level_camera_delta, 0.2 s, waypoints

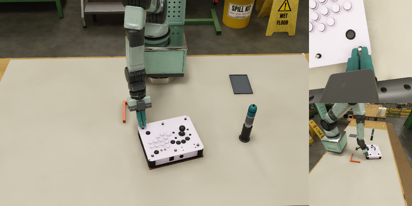R -56 1091 990, 11 91 -40, -96 0 -27, 6. Camera 1168, 0 70 72, 100 0 0

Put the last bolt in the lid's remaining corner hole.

R500501500500500500494
